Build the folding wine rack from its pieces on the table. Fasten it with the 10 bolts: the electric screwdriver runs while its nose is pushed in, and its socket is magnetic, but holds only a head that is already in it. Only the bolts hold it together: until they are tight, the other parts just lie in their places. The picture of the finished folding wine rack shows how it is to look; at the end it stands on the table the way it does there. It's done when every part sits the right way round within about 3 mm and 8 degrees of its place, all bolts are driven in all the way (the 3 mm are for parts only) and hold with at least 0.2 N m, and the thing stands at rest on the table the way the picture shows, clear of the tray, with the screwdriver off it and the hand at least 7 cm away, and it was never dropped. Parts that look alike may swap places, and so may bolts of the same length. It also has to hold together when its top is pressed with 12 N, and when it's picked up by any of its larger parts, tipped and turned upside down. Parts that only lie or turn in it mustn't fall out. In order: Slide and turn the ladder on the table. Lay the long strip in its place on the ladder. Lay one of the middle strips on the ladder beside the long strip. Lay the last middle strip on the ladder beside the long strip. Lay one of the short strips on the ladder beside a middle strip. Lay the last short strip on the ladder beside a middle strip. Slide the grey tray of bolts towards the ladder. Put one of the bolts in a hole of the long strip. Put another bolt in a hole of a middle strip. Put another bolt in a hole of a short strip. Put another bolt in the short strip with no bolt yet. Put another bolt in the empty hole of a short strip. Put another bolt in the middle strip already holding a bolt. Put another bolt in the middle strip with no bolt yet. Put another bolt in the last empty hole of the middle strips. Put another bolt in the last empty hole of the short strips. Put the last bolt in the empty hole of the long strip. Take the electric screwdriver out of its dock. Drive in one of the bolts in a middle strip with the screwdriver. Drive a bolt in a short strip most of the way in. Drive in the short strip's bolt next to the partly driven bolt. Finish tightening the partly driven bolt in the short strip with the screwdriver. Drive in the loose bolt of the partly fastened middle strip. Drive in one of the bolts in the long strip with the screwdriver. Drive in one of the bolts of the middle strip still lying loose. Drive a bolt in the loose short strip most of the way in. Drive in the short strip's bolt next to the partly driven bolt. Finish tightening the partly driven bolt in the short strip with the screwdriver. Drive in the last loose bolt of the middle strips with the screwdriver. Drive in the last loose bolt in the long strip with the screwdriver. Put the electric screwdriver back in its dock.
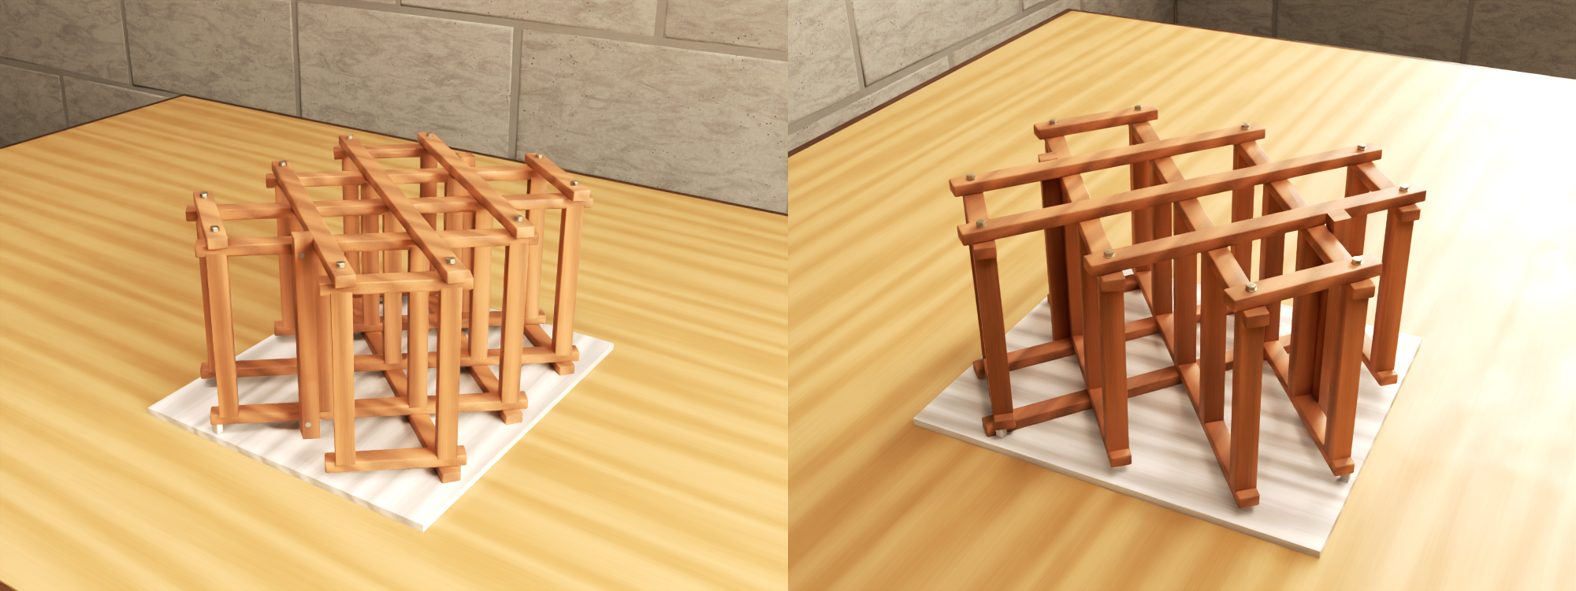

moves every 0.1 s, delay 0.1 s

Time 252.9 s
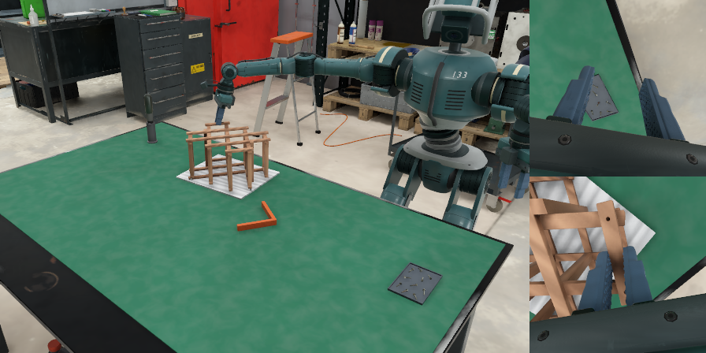C527 R450667699476597493473500596013e538609708 L654645511500600501527501404046e725598531

hold
hold
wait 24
R500500500500499500515
R500500500500499500504
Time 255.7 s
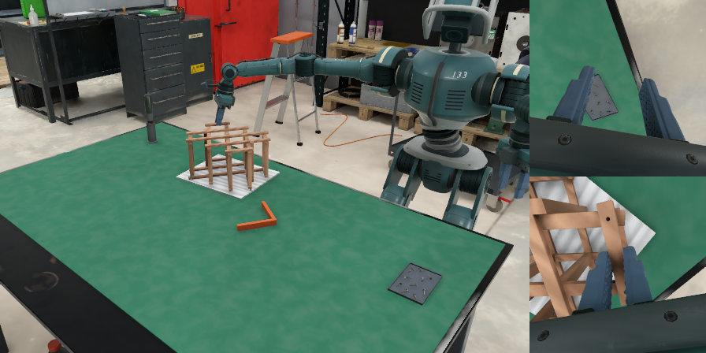C527 R450667699476597493472500596017e538609708 L654645511500600501527501404046e725598531

R500497500500500500512
R500491500
R500485500500500500523
R500481500
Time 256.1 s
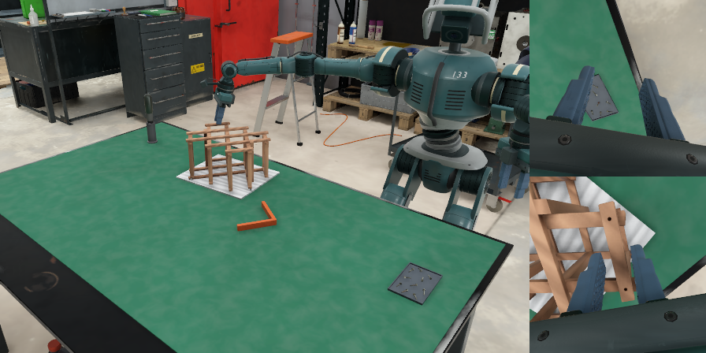C527 R450663699476597493472500596036e538608709 L654645511500600501527501404046e725598531

R500480499500500500510
R500484500
R500490500
hold
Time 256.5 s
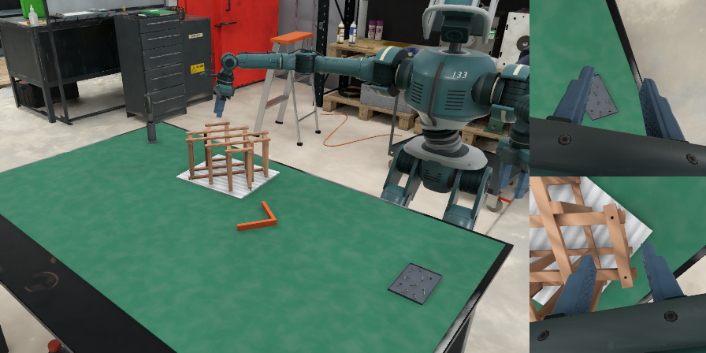C527 R450656699476597493472500596046e538606709 L654645511500600501527501404046e725598531

hold
hold
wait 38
L500500500500500500504
L495503500500499500500
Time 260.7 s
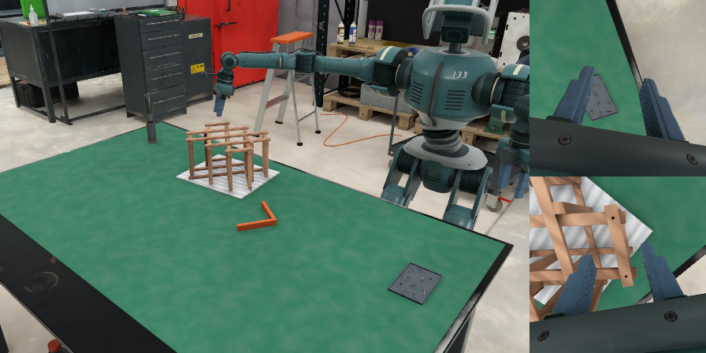C527 R450656699476597493472500596046e538606709 L654645511500600501527501404050e725598531

L489508499500496499510
L480515499501493497500
R500500500 L470521499502490496512
L464525499502488495500
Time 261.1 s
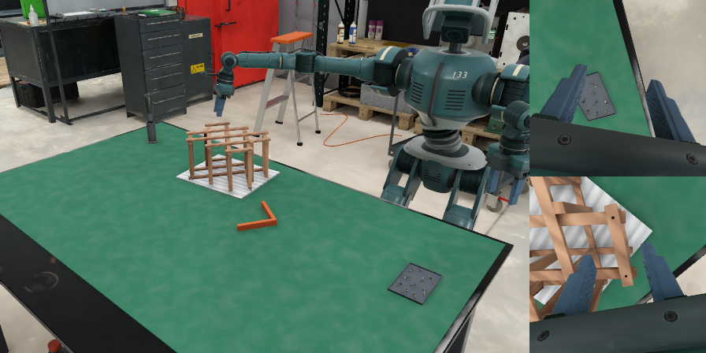C527 R450656699476597493472500596046e538606709 L645651511504600503537501407068e715599528

L462527498502486494514
L460527499503486495500
L460527500503487495514
L460527500503486495500
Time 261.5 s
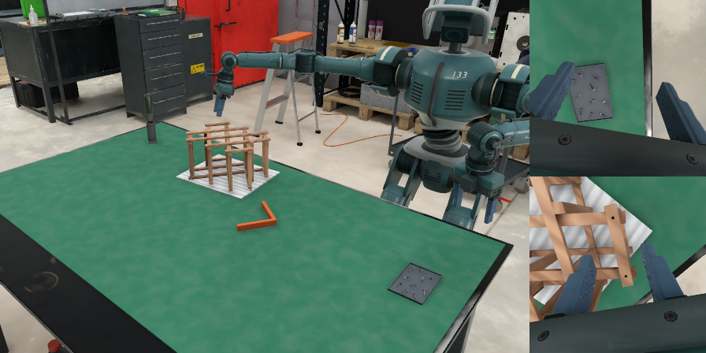C527 R450656699476597493472500596046e538606709 L627663510512599509555501417091e693602525

L460527499503486495513e447511507
L461526499503487496500
L463524500503488497505
L471520501503490497500
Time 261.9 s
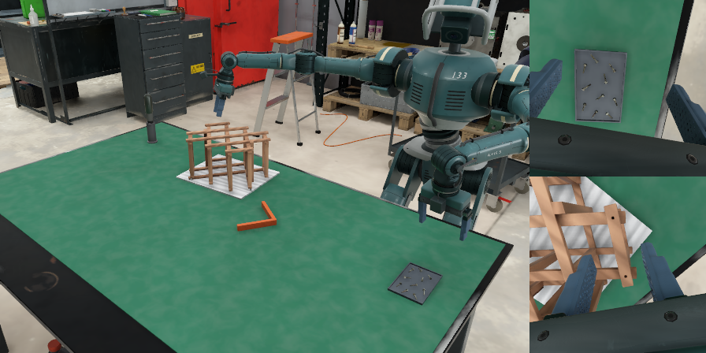C527 R450656699476597493472500596046e538607709 L610674510516597517571501430108e669609529

L480514501502493498500
L489507500
hold
hold
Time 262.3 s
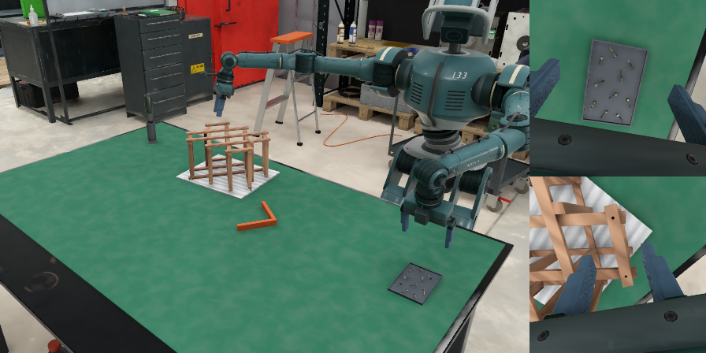C527 R450656699476597493472500596046e538607709 L604678510517596520575501434108e661613533

hold
hold
L500500500500499500500
hold
L500500500500500500500
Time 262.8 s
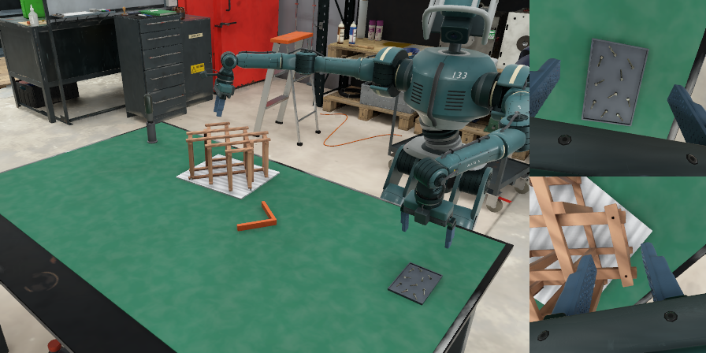C527 R450656699476597493472500596046e538607709 L605678510516597520576501435108e661612533

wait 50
B500499500
B500495500
B500489500
B500483500
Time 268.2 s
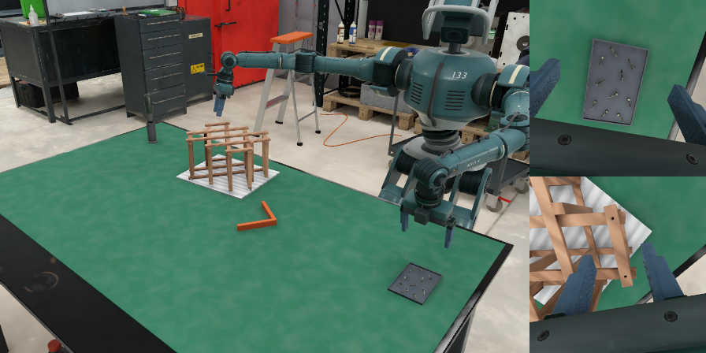C527 R449656699476597493472500596046e536607710 L604678511516597520576501435108e659612534

B500477500
B501472500
B501469500
B500467500
